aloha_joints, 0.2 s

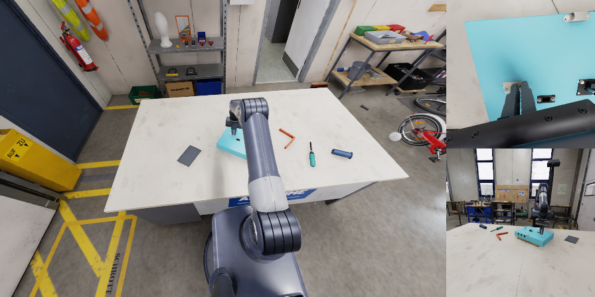R joints 0 77 42 0 61 -161, 687 3 82, -1 0 -100, -32 -95 0, 6. Torso joints 586. Base. Head -6 54. Camera 15 146 842, 58 -6 -81, -10 -99 0
[-0.002, 1.336, 0.739, 0.003, 1.068, -2.813, 0.05, 0.586, 0.000, 0.000, 0.000, -0.103, 0.941]

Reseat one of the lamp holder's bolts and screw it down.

[-0.003, 1.336, 0.739, -0.005, 1.070, -2.801, 0.00, 0.586, 0.000, 0.000, 0.000, -0.104, 0.941]
